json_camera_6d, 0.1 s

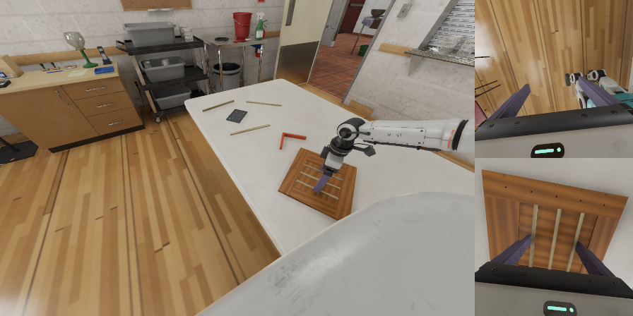R 357 90 681, 0 69 72, -52 61 -59, 117. L -454 149 107, 0 69 72, 88 -34 32, 128. Base. Head -28 46. Camera 571, 0 -69 -72
{"right": {"position": [0.357, 0.090, 0.681], "rotation": [0.853, 0.375, -0.363, -0.522, 0.614, -0.592], "gripper": 0.117}, "left": {"position": [-0.454, 0.149, 0.107], "rotation": [-0.472, -0.638, 0.608, 0.882, -0.343, 0.323], "gripper": 0.128}, "base": [0.000, 0.000, 0.000], "head": [-0.489, 0.803]}

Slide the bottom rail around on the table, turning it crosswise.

{"right": {"position": [0.351, 0.093, 0.677], "rotation": [0.915, 0.288, -0.282, -0.404, 0.659, -0.635], "gripper": 0.106}, "left": {"position": [-0.455, 0.149, 0.107], "rotation": [-0.472, -0.639, 0.608, 0.882, -0.343, 0.323], "gripper": 0.128}, "base": [0.000, 0.000, 0.000], "head": [-0.488, 0.803]}
